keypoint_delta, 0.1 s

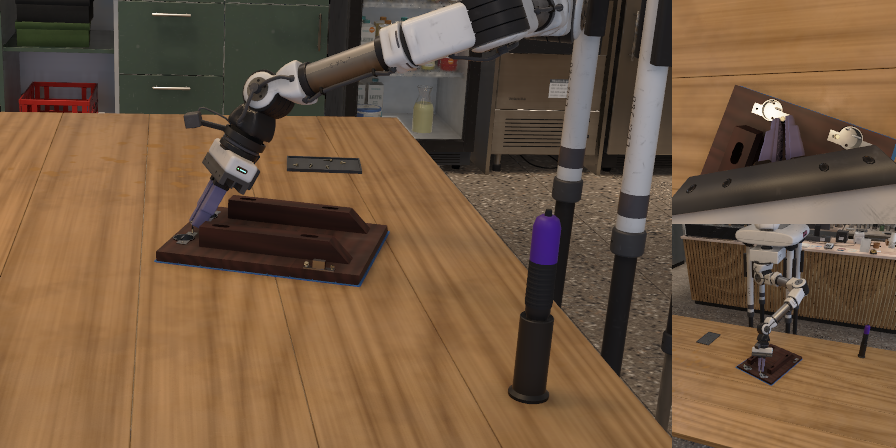R -188 550 1668, -46 88 -15, -33 -2 94, 6. Base. Camera 591, 1 31 95, 100 -5 0

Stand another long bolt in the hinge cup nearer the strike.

R499501501498499506502499494 B500500500
